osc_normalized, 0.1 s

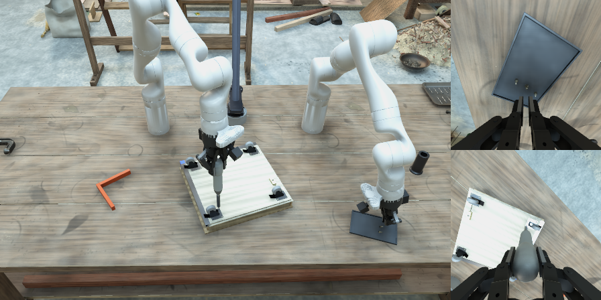R 529 -73 1009, 3 3 -100, 68 -73 -1, 34. L 582 471 814, -3 24 -97, -99 -15 0, 8. Camera 1311 -56 1812, -73 1 -69, 1 100 0

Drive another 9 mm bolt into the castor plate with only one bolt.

[0.000, 0.000, 0.000, 0.000, 0.000, 0.000, 0.42, 0.000, 0.000, 0.000, 0.000, 0.000, 0.000, 0.79]
